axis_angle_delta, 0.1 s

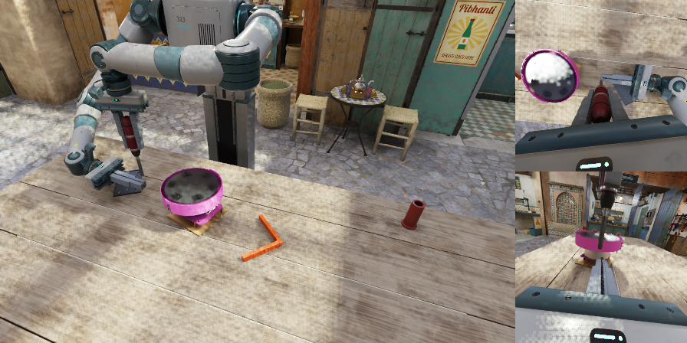R 541 -36 84, -1 99 -10, 100 1 -1, 3. L 532 -26 241, 0 0 -100, 25 -97 0, 30. Base. Camera 1125 577 698, -76 -26 -59, -33 94 2

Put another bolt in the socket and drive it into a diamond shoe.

right position: 0.0 0.0 0.0; rotation: -0.92 -0.36 0.17 0.1; gripper: 0.5
left position: 0.0 -0.1 -0.8; rotation: -0.39 -0.43 0.81 0.6; gripper: 2.0
base: 0.0 0.0 0.0
